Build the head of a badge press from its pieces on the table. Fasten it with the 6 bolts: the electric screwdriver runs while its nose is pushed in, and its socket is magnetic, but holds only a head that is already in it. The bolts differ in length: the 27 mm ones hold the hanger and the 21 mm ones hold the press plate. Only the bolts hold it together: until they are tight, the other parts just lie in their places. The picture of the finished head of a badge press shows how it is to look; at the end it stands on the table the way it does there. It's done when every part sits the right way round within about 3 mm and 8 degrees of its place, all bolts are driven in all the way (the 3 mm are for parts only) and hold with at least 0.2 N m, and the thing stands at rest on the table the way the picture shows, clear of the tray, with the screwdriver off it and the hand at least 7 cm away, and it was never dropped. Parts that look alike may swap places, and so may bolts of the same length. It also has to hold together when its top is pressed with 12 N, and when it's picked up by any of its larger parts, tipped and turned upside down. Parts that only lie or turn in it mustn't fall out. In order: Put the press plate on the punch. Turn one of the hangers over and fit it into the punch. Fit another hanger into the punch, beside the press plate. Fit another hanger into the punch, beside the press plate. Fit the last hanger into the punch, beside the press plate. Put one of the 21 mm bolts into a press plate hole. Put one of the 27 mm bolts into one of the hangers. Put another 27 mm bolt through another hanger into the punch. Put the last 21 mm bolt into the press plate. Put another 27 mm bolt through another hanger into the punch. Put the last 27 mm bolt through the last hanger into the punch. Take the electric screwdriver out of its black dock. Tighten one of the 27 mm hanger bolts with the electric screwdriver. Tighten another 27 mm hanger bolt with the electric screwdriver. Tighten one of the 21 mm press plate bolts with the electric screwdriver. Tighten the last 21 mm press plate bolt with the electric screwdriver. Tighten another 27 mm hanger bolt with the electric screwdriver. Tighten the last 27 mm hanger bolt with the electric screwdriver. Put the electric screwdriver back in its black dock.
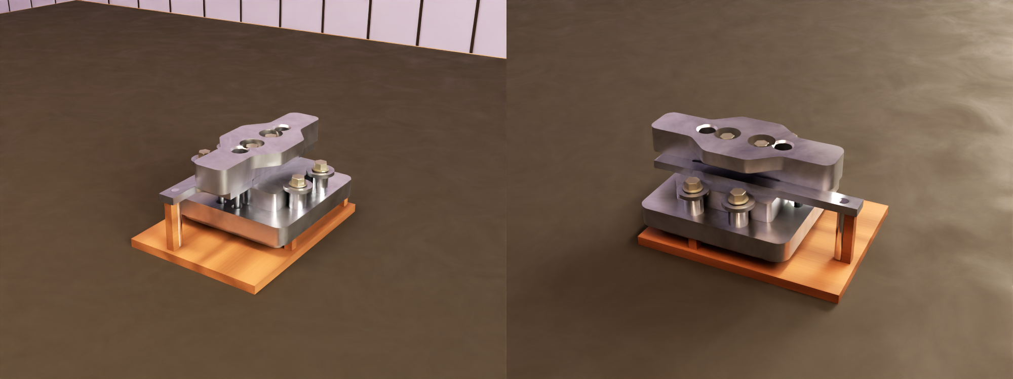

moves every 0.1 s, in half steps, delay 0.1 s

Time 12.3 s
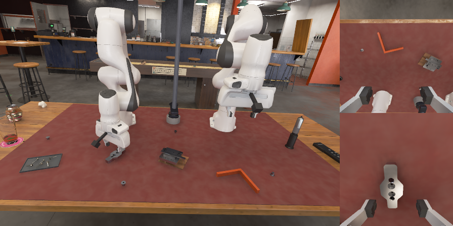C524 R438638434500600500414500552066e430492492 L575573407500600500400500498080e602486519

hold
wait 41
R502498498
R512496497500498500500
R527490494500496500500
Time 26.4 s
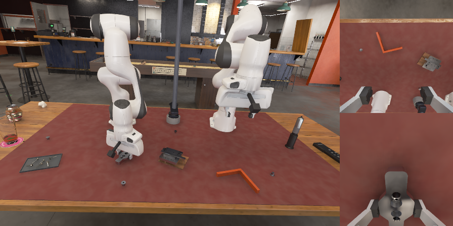C524 R452648432500600500409500541050e437499481 L572574408500600500400500498080e602486519

R520434496501496494500 L434530522496544528500
R541426493501492484500 L432532522491550533500
R555430491500488474500 L442530519489550533500
R565440490499484466500 L453526514485548531500
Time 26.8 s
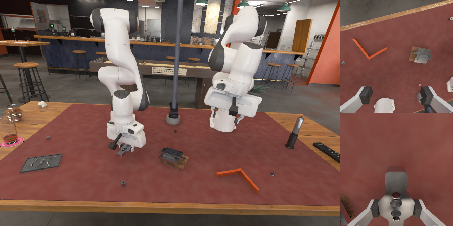C524 R457635431505600500408505539050e434492493 L559580413482598500405483527080e601486519

R571448490499482460500 L457524512483546531500
R577448491496480453500 L453524514481546532500
R581448491494478449500 L448526516477548534500
R581450489491478447500 L448524516473546536500
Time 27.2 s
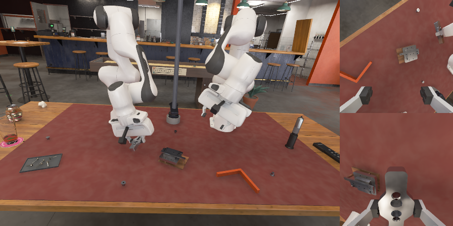C524 R472623429534594500409533526050e434489502 L548585416460591500427468561080e601486517

R581452489491480447500 L448522516469544535500
R583452489488482449500 L449520514467544535500
R581452489486484451500 L446520515463542535500
R577456487488486457500 L442522515461538535500
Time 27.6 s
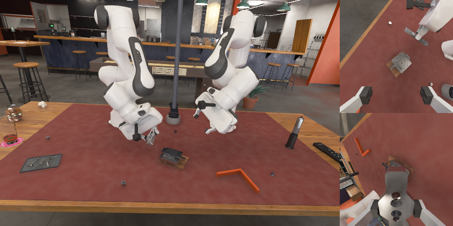C524 R492611427570571501429570507050e434489502 L536591419435576499467472590080e598487512

R569462488491490467500 L438522519461534533500
R555470493 L438524519463530531500
R536480497 L440524521470524525500
R518490498500500498500 L450524516483512515500
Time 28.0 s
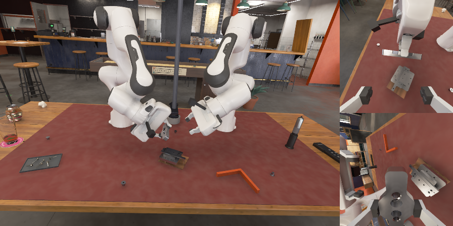C524 R505603425582557502443582499050e435490500 L523596423418558498495496600080e594490506

L463518511
L484510505
hold
hold
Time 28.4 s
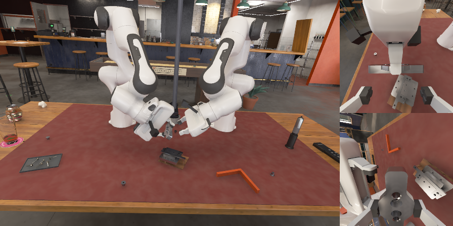C524 R507603425583556502444583499050e435490500 L516599425416554498498500600080e592491504

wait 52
L500500500500500500460
R504506502498498504500 L510504499500500500460
R507518507493494507500 L526508498500500500460
R509526513484488517500 L551514496504498498500
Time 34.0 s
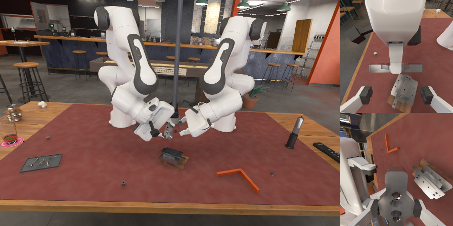C524 R507605426581559502441581496050e436490499 L519600425416554498498500600080e593491504

R507530515474480526500 L573518494508496495500
R507530517469472533500 L589522492515488487500
R507530517466466539500 L595524490524482482500
R507528515468464541500 L599526489530476477460
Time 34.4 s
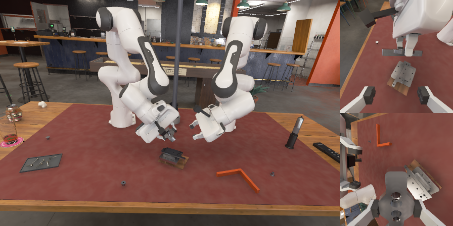C524 R508611428568573502430566472050e438491498 L534604424420560498491492599063e596490504

R507528513470462542500 L604528487532472473500
R505526510475460538500 L601526489533470471500
R505522510479462534500 L599526489533466469500
R503522508483464533500 L597524488533462467500
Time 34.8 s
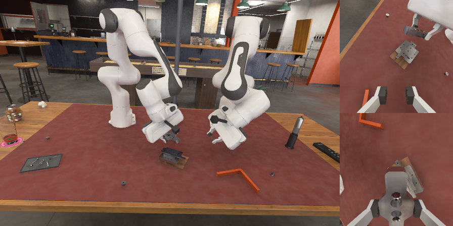C524 R509617431540592502429532437050e442492497 L558610421435576499464470588030e600489505

R505522508485464533500 L601524489531458467500
R505524510489462533500 L602524487527456466500
R507526511491460533500 L600526485525454466500
R505530510493462532500 L599526489523454466500
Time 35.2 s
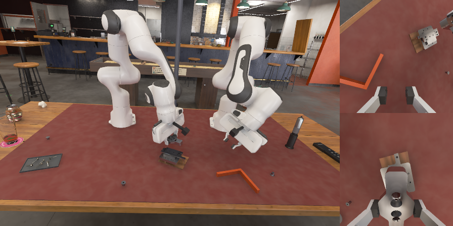C524 R510622433518598501442512419050e444493495 L577615419453588499435466567030e602489505

R505536508496464528500 L599526493521452466500
R503536506496476520500 L599522495517452467500
R499538506 L601522495513454469500
R500526504 L603524493509456471500
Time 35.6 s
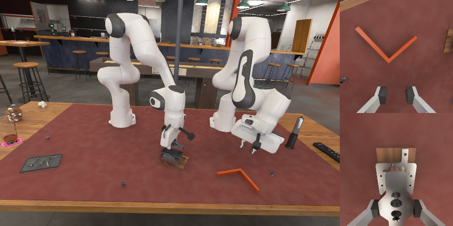C524 R511631435500600500460500408050e450497489 L601620418478598500407479531030e605490502

R500512502 L601528493507458470500
R500500500 L599534495504462474500
L599540497502466476500
L587548495501478484500
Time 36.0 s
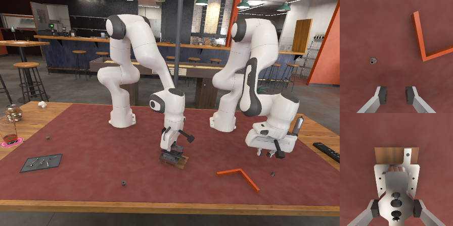C524 R510632435500600500460500408050e451498488 L620626417495600501400495505030e606492497

L567552494
L543552496498498498500
L518546498
L502532498
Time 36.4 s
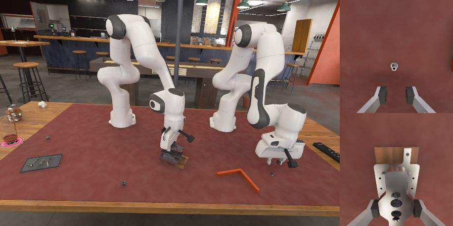C524 R510632435501600500460500408050e451498489 L633637416499600501400499497030e608498486

hold
L500500498
hold
hold
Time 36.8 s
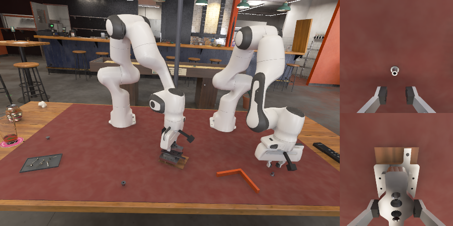C524 R510632435501600500460500409050e451498488 L633640416500600500400500498030e608500483

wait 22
R500500500
R502510498
R504518498
R504520498
R502514498500498500500
R500510498
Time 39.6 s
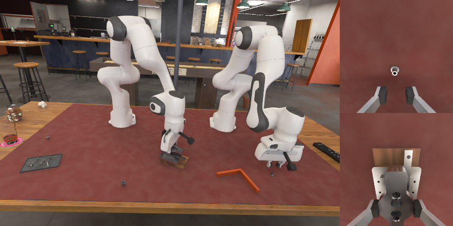C524 R511636435500600500460500408050e453500486 L633640416500600500400500498030e608500483

R500508500
R500504500
R500504500
R500504500
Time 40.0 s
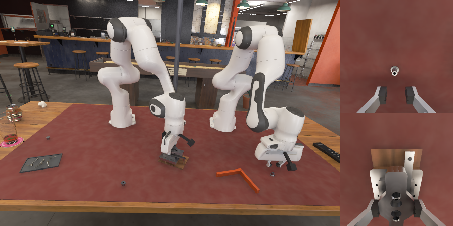C524 R511637434500600500460500408050e453501485 L633640416500600500400500498030e608500483

R500506500
hold
hold
hold
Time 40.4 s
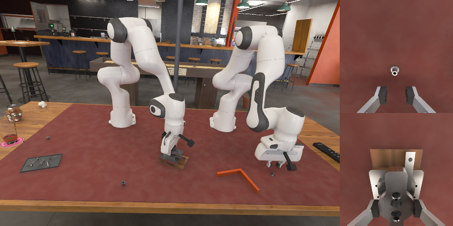C524 R511638435500600500460500408050e453501485 L633640416500600500400500498030e608500483

R500502500
hold
hold
R500504500
R500506500
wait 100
R500504500502500500514
R500504500502500500512
hold
R500504500500500500500
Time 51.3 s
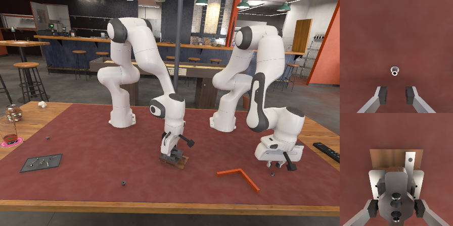C524 R511638434500600501460501408062e453501484 L633640416500600500400500498030e608500483

R500498500 L500502500
R498490500 L502514496
R498478500 L505528490
R500464500 L505532492e495524469
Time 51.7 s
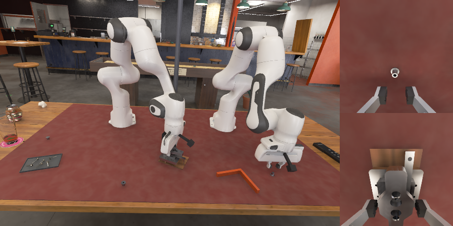C524 R511637434500600501460501408062e453501485 L633643415500600500400500498030e608502480

R500454502 L503528494
R500452502 L500522496
R500458502 L502516500
R502474500 L500512500
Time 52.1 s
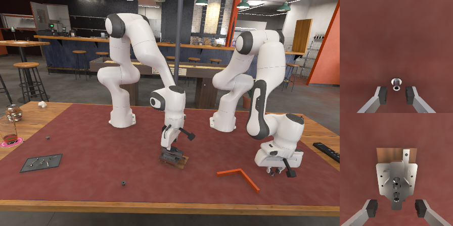C524 R511627435501600500460501408062e449496492 L634648414500600500400500498030e608505476

R500492500 L500510500
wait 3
L500500500500500500476
hold
hold
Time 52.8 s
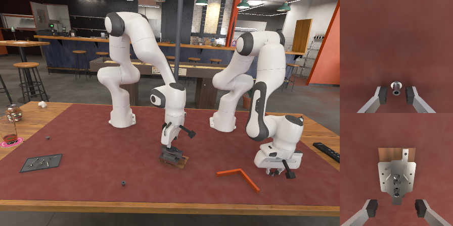C524 R511626435500600501460501408062e449496492 L634649414500600500400500498030e608506475

hold
hold
hold
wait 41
R498498498500502498468 L500496500
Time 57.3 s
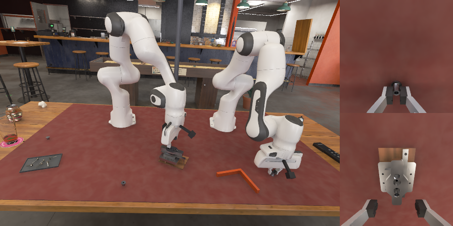C524 R511626435500600501460501408062e449496492 L634649414500600500400500498011e608506475

R493490491500508496500 L500484498
R489484485501520488500 L498466498
R491484485504538478500 L490448497
R491486489507550470500 L472444500504498500500
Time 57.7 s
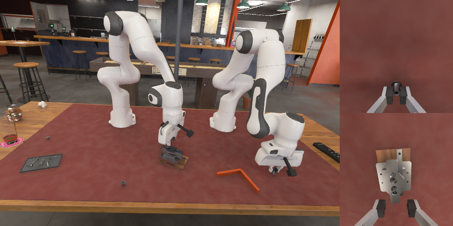C524 R510624433507600501451504413031e447495493 L633644414500600500400500498011e607504477

R493486489511558467500 L442448503512490501500
R493486489515560465500 L415458509520480502500
R493488489519560466500 L401462509532470503500
R495490490521558466500 L397464511541462508500
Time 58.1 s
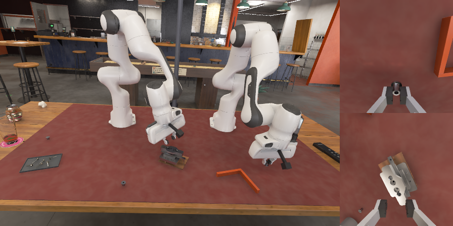C524 R508620430535594502420531448030e442493494 L617633415498599513401500483011e601497487

R495488490527556466500 L397464509545458512500
R495488492531554467500 L401468509545456518500
R495488492535552465500 L403472510542456522500
R495488492537548465500 L407476510542456526500
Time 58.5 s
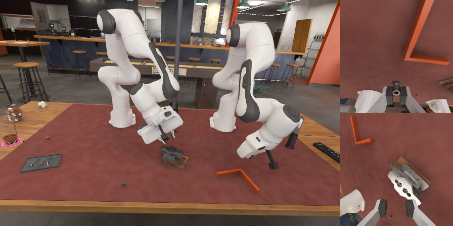C524 R508618429556583501418555486030e440493493 L599626417483591537410501456011e598498487

R495486490541546465500 L409478506540456528500
R495486490545544466500 L413478503535456531500
R495486490547542464500 L414478501533456533500
R493486491551538464500e472508477 L414480501531456535500
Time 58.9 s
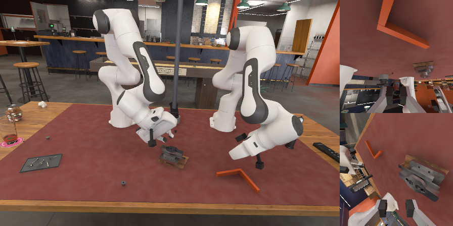C524 R507614426578563501442572538030e435493491 L577620419449570549432501427011e598502481

R493488491553534464500 L414482501527456538500
R495488492555530465500 L414480501523456540500
R493488491557526465500 L415480503521456540500
R491486491557522465500 L413478503517458540500
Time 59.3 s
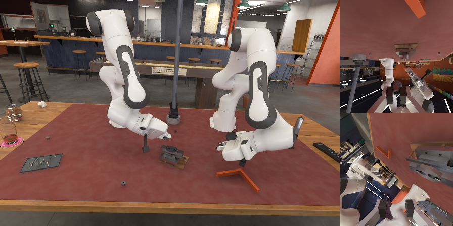C524 R506612424590543501469562572030e430495487 L561616419422548540454500411011e599503479

R491486491559518465500 L414476501512458541500
R491484489561516463500 L412476500510458541500
R491482487563512463500 L409478502508458541500
R497482486557506467500 L403478504505460539500
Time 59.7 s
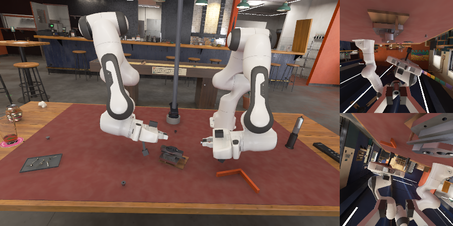C524 R504608422598518501494529596030e424499480 L542611419403519517482500402011e598503479

R511482487544502474500 L401478503503468530500e472504502
R525484490530500482500 L407480502502480520500
R537490495515500491500 L428482500
R534496501 L452488500500496502500
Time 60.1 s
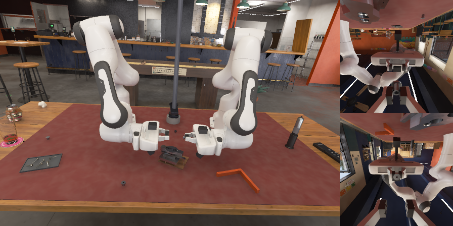C524 R507604419600501502498500600030e420504473 L522606420400500499501501400011e593504479

R520498502 L476492500
hold
hold
hold
hold
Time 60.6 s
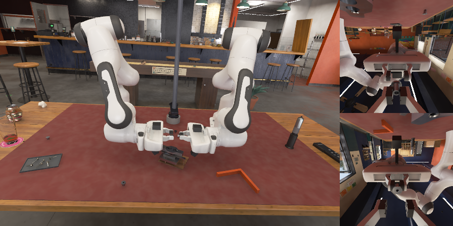C524 R511604419600500502498499600030e421505472 L517605420400500498502500400011e591503480

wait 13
R504500500
R514502503500500498500
R520500506500500496500
R520498504
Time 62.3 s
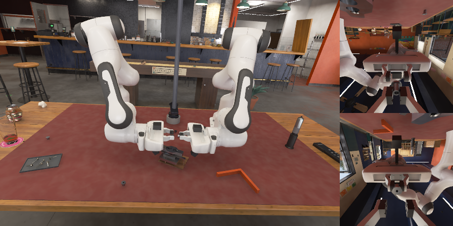C524 R512604419600500502498499600030e421505472 L517605420400500498502500400011e591503480

R518498500
R516500501
R514500501
R508500501500502500500
